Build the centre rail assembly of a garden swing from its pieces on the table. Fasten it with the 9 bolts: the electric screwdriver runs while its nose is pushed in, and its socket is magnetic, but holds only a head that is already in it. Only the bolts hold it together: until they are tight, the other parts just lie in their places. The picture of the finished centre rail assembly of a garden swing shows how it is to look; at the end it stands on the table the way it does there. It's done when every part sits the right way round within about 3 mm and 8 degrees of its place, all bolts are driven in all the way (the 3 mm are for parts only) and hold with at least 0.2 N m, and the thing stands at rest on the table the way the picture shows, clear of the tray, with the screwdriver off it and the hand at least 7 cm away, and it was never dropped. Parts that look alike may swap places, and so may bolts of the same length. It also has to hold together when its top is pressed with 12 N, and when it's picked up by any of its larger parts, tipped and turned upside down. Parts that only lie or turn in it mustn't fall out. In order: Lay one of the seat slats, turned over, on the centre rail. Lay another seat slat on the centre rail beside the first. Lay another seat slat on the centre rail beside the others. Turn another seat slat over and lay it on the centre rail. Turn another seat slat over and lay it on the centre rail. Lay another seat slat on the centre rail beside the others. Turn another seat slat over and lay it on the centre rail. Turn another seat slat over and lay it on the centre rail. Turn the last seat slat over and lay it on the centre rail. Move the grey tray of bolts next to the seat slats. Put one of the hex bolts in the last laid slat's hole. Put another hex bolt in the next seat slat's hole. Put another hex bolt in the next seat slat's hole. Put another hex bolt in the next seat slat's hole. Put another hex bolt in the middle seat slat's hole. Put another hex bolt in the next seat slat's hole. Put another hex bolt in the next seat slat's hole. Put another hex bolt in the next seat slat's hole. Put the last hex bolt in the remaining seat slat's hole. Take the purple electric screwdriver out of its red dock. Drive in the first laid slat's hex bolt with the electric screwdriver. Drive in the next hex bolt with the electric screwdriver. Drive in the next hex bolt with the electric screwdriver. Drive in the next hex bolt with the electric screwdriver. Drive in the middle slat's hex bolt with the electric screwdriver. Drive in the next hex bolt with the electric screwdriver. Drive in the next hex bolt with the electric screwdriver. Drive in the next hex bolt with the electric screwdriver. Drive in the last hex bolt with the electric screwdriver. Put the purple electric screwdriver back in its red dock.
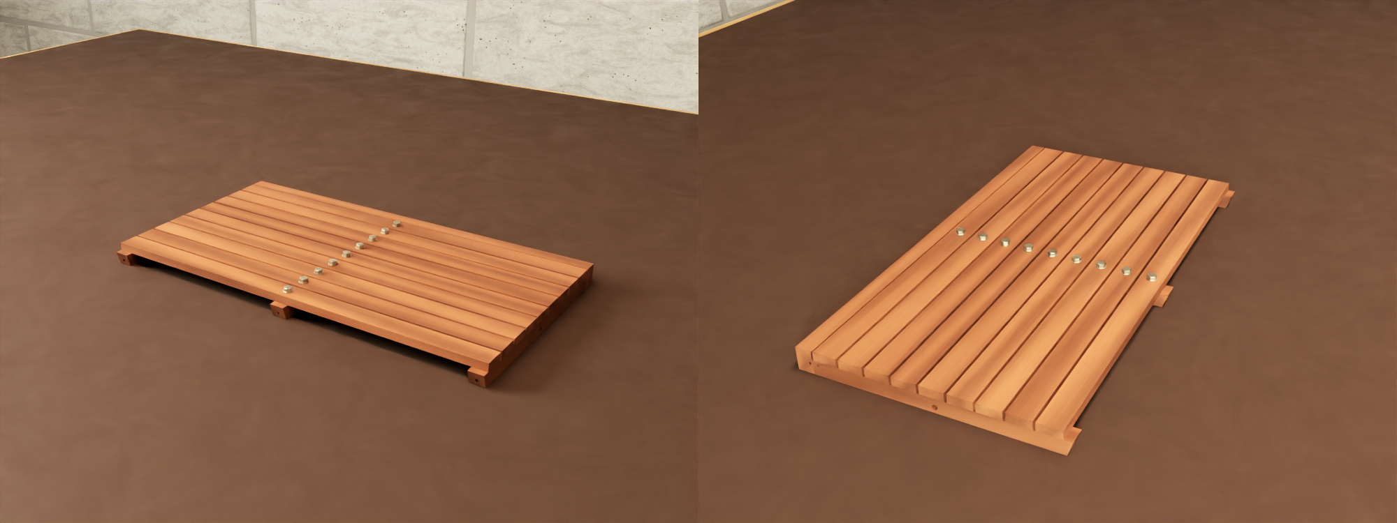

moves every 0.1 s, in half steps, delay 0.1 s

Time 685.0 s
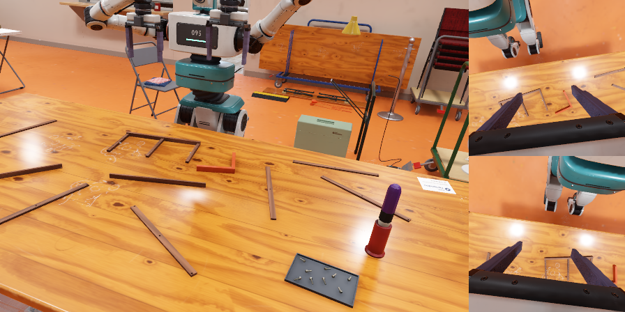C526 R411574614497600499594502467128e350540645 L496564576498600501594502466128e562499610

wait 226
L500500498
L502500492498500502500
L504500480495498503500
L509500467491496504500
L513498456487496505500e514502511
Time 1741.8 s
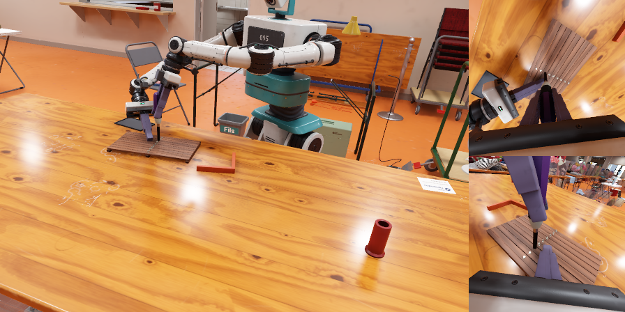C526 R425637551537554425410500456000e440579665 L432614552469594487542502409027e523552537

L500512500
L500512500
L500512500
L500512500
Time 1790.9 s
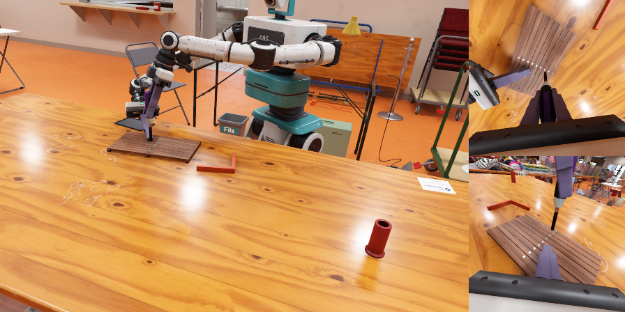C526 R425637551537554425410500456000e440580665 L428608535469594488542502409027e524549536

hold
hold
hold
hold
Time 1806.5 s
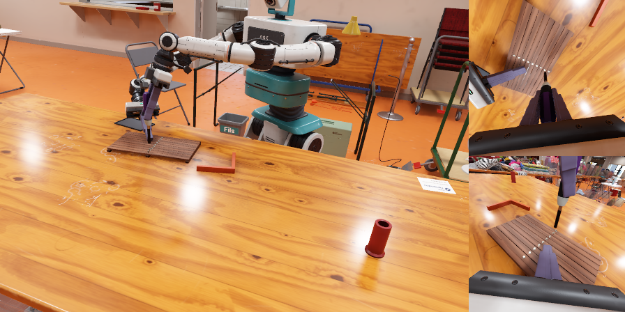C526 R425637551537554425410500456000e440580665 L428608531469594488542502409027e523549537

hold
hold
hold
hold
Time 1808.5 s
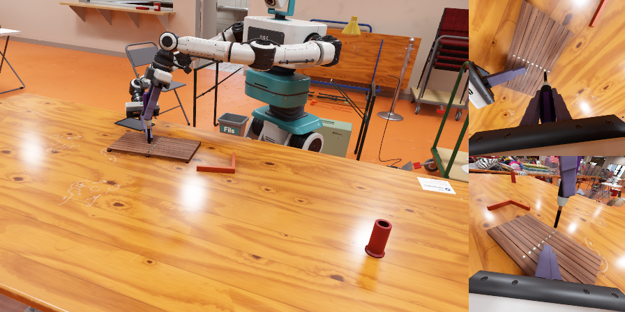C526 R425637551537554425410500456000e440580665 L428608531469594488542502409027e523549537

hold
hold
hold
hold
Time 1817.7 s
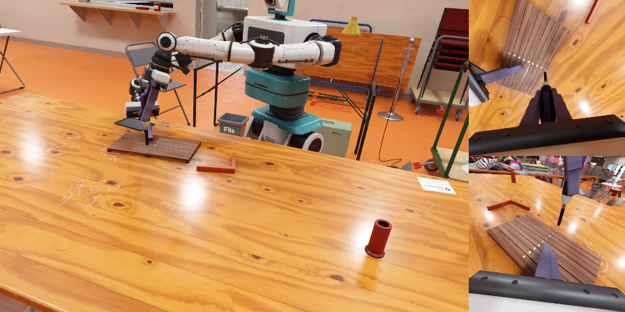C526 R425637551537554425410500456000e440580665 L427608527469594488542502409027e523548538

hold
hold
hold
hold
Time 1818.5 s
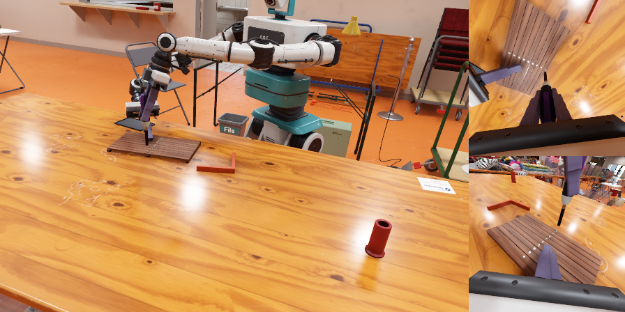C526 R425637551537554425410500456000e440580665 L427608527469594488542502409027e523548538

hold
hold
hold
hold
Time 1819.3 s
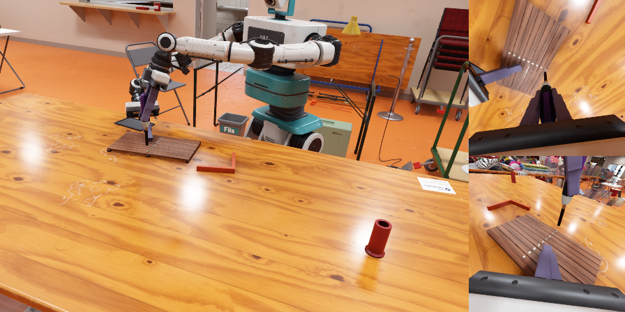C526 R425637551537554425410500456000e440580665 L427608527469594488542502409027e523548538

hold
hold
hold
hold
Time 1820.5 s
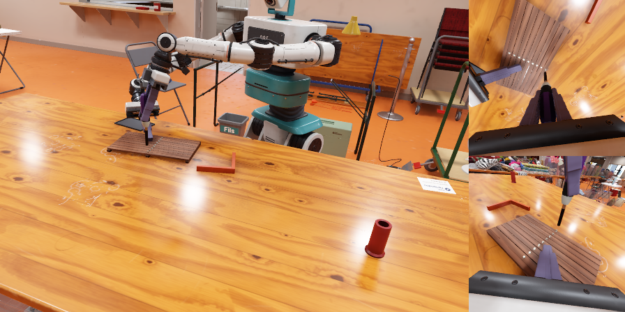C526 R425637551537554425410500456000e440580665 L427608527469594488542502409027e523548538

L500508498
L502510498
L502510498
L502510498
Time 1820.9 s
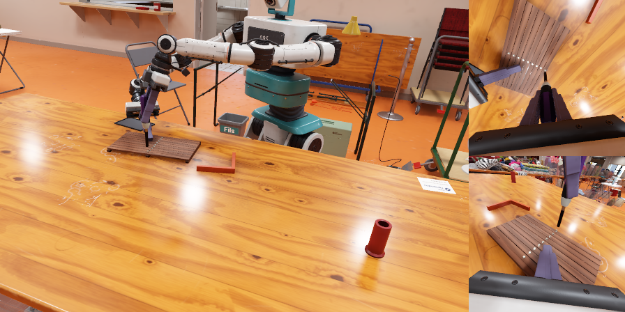C526 R425637551537554425410500456000e440580665 L427610526469594488542502409027e523549538

L502510500
L500510500
L500510500
L500508500
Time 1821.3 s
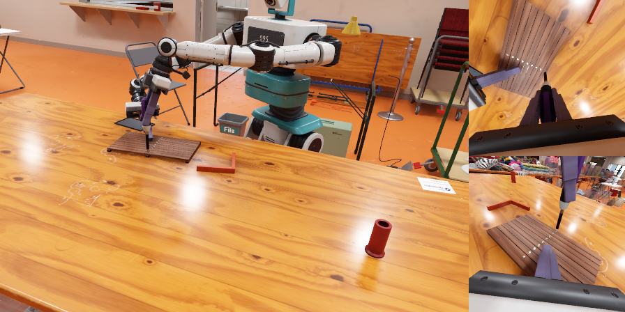C526 R425637551537554425410500456000e440580665 L427612526469594488542502409027e523550537

L500504500
L500504500
hold
hold
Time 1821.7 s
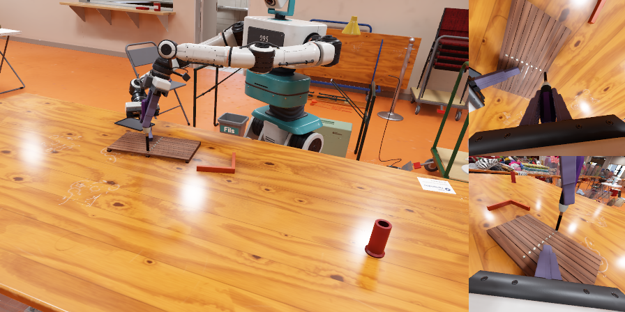C526 R425637551537554425410500456000e440580665 L427614526469594487542502409027e523551537

L500502502
L500504502
L500506500
L500510502
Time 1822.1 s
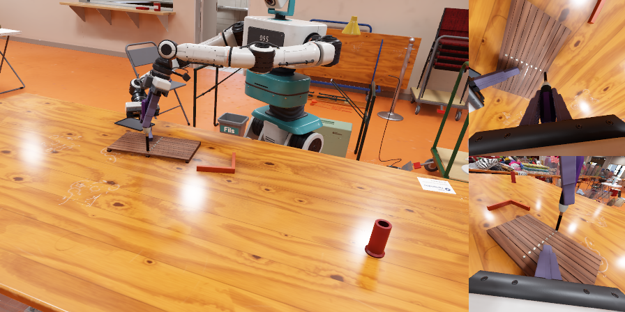C526 R425637551537554425410500456000e440580665 L427614526469594487542502409027e523551537

L500512502
L500512502
L500512502
L500512502
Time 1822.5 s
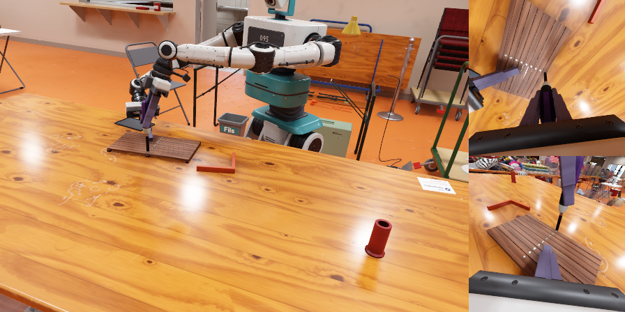C526 R425637551537554425410500456000e440580665 L427614526469594487542501409027e523551537

L500512502
L500512502
hold
L500512502
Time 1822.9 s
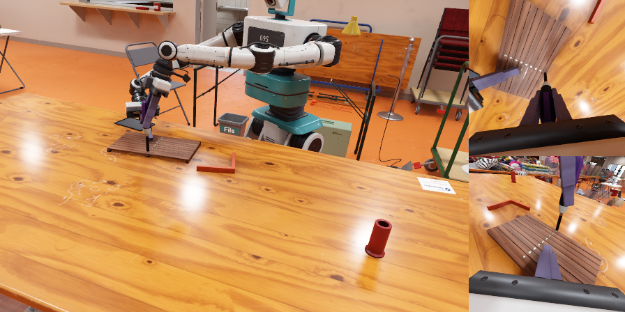C526 R425637551537554425410500456000e440580665 L427615526469594486542501409027e523552537

L500514502
hold
hold
hold
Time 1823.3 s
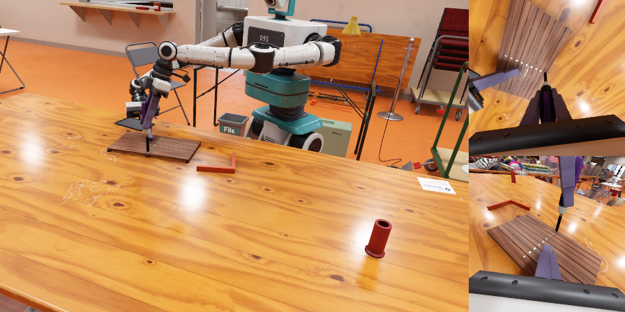C526 R425637551537554425410500456000e440580665 L427615527469594487542501409027e523552537

L500510500
hold
hold
hold
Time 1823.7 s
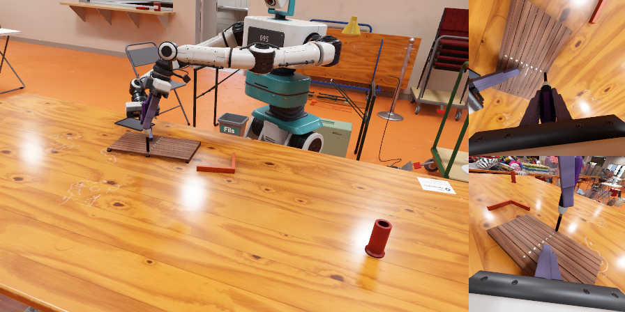C526 R425637551537554425410500456000e440580665 L427615527469594487542502409027e523552537

hold
L500510498
hold
hold
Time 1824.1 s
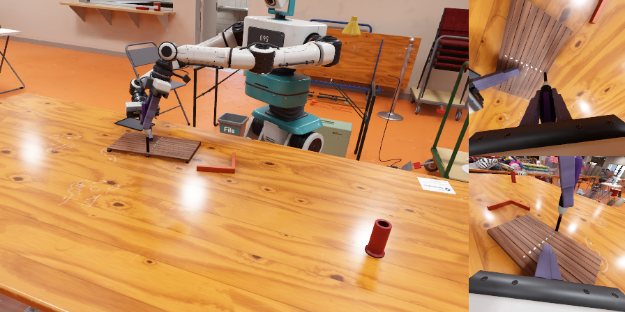C526 R425637551537554425410500456000e440580665 L427615527468594487542502409027e523552537

L500512500
hold
hold
hold
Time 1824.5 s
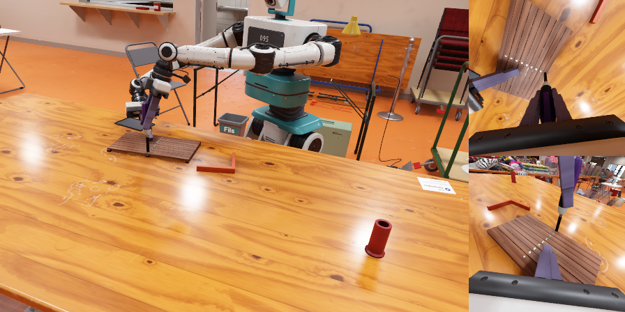C526 R425637551537554425410500456000e440580665 L427615527468594487542502409027e523552537

hold
hold
hold
hold
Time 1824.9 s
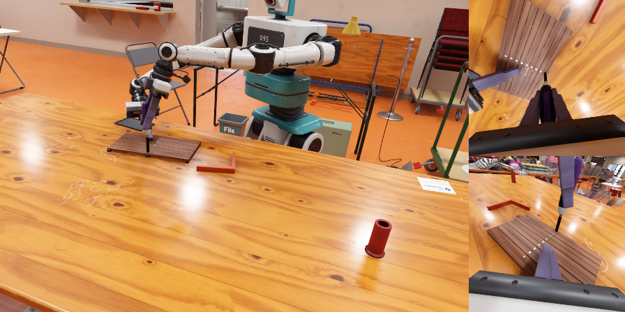C526 R425637551537554425410500456000e440580665 L427616527468594487542502409027e523552537

hold
L500512500
hold
hold
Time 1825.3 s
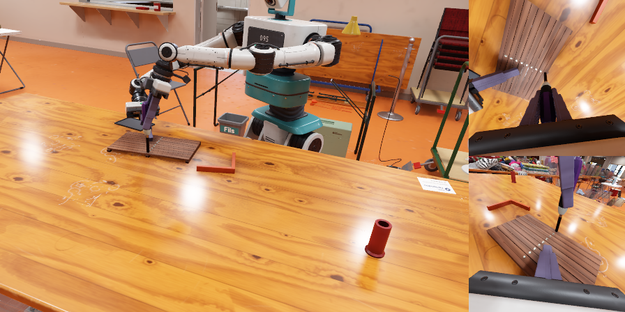C526 R425637551537554425410500456000e440580665 L427616527468594487542502409027e523552537

hold
hold
hold
hold
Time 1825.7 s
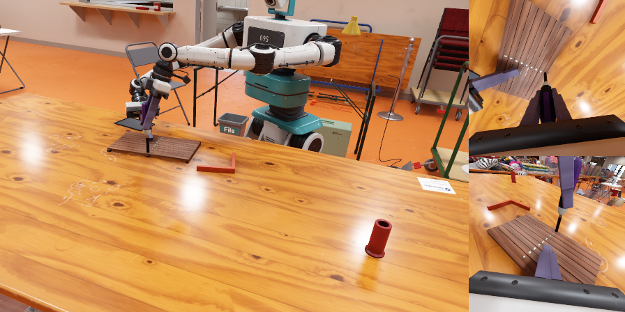C526 R425637551537554425410500456000e440580665 L427616527468594487542502409027e523552537

hold
hold
hold
L500510500
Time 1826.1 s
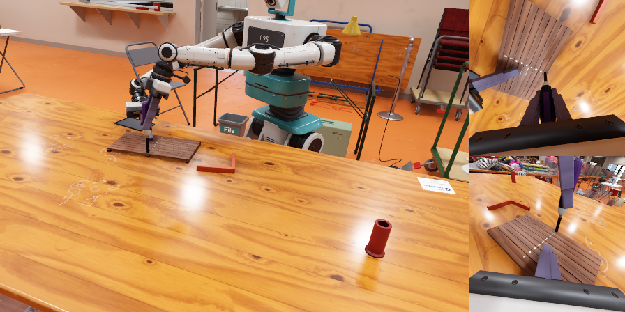C526 R425637551537554425410500456000e440580665 L427616527468594487542502409027e523552537

hold
hold
hold
L500510498
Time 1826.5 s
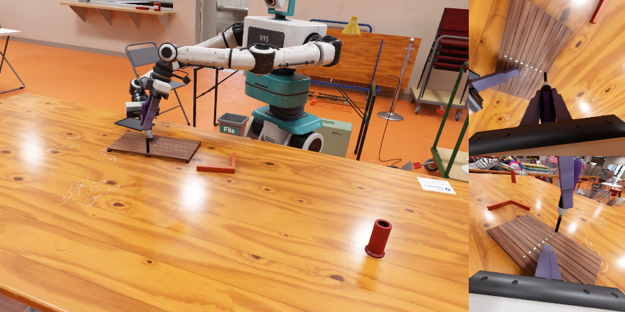C526 R425637551537554425410500456000e440580665 L427616527468594487542502409027e523552537

hold
hold
hold
hold
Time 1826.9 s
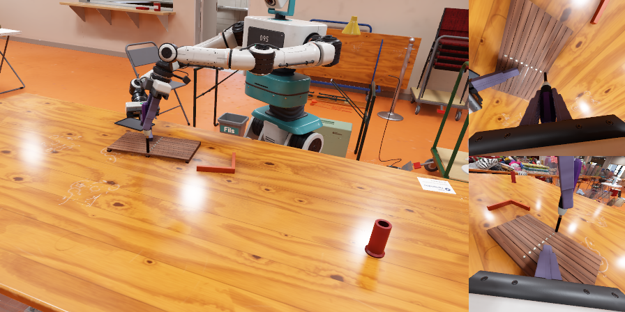C526 R425637551537554425410500456000e440580665 L427616527468594487543502410027e523552537

hold
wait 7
L500504498
L500498498
L500492498
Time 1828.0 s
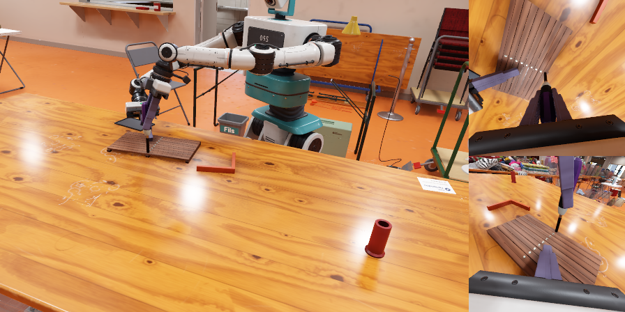C526 R425637551537554425410500456000e440580665 L427616527468594487542502409027e523552537

L500484498
L502470498
L502460498
R502510502 L502466500
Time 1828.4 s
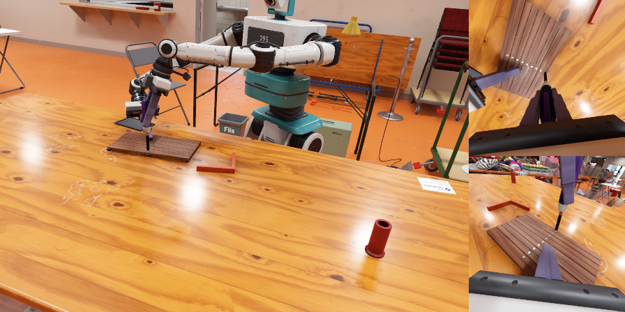C526 R425637551537554425410500456000e440579665 L428612526468594488542502409027e524551536

L499478504
L500488502
hold
hold
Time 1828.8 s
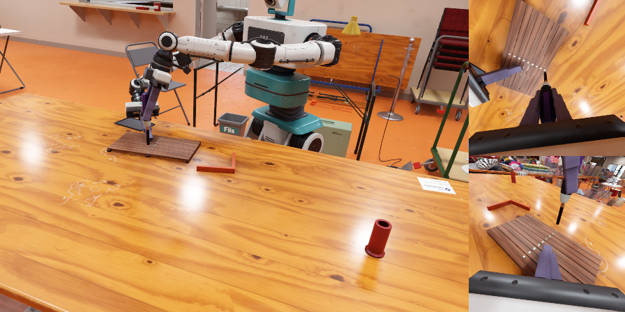C526 R425637551537554425410500456000e440580665 L428608526469594488542502409027e524548536

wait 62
R502500502 L498492500
R502482502 L498474500
R503462507504500499500 L500456502
R505450515508502500500 L502440500
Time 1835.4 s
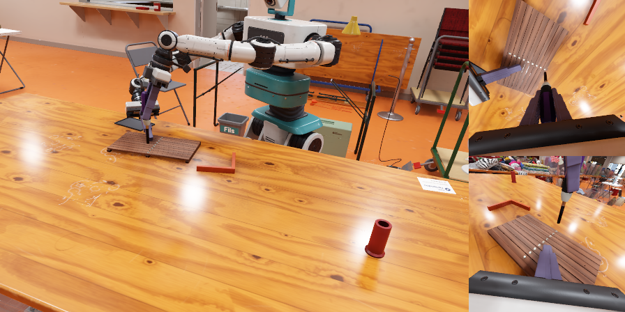C526 R425636551538554425410501456000e439579666 L427605526469594488542502409027e524547537

R508450528514504501514 L505436497500498500500
R515458544522506501508 L517442489500496500500
R521466555527510499512 L531454478502492498500e520486472
R523472564531512498500 L550468464504486499500
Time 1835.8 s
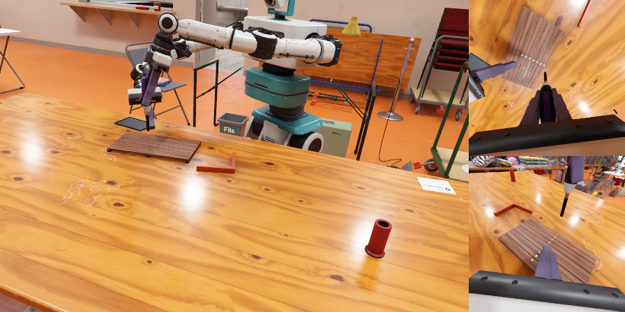C526 R427626558535563430409505459000e436568674 L429593526469594487544502410027e524540536

R523476568535512499517 L565482454505480497500
R526476573536512501500 L576494450505478495500
R526472573535514501515 L582496450505476495500
R524474572534516503500 L587500447505474497500
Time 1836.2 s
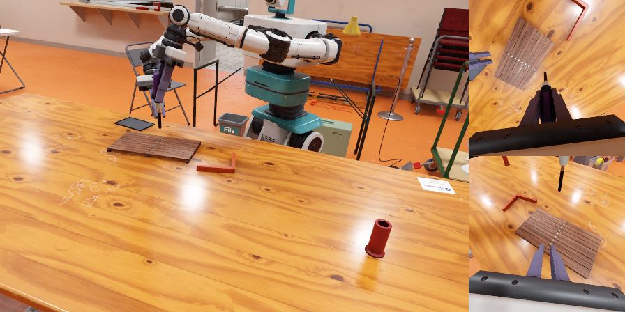C526 R432620573528579445405513471017e434554684 L443588516472595486556504417027e534540524

R523474574534516503506 L588502443505474497500
R523472574534516503500 L588504443505474495500
R523472574534516505505 L587502445505474495500
R521472574533516507500 L587500445503476496500
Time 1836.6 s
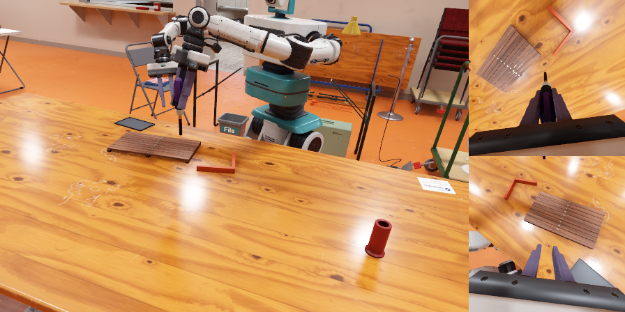C526 R438614589519591463402516487028e435545691 L462588504477596484571505430027e549541512

R521472576533516507505 L589500443503476496500
R523472576533518507500 L591500443503474495500
R521472574531518508504 L589500443503474496500
R520472563527516508500e504472499 L586500442501474496500
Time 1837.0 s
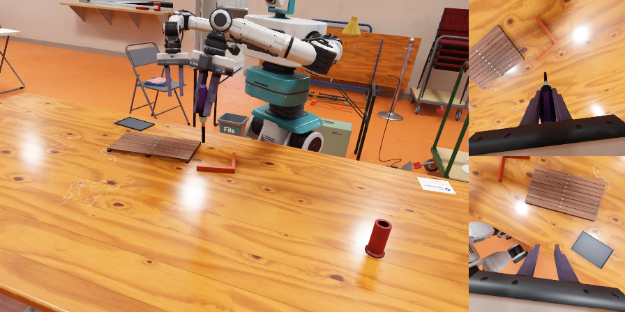C526 R442608606510598484401510504038e437540694 L483589491483597483583505445027e565542505

R516476550523512507500 L583498444501474496500
R511484535517508506500 L583498444501474496500
R508492522510504502500 L583498444500474498500
L588500443500476498500
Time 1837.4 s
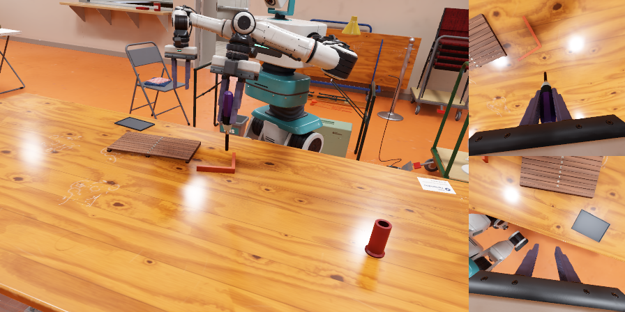C526 R445603618502600499401503515042e437535694 L502589479489597481593503463027e579544502

R502500502502500500505 L588500441500476498500
R500500500502500500500 L588502443498474498500
L588502443499474496500
L588500443498474498500
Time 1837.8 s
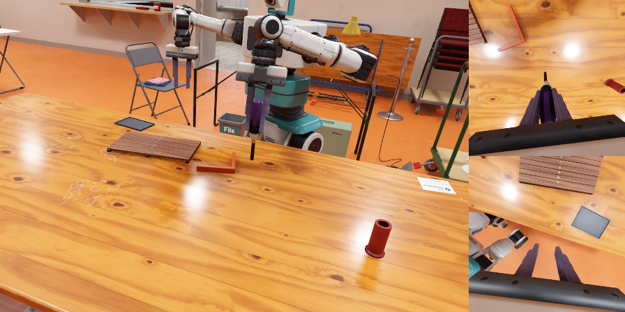C526 R446603619502600501401502516042e437535694 L522589466494598479598502482027e593544501

R500500500500500500497 L588498443496474497500
L588498443496474497500
L585496444496474497500
L584494442496474497500
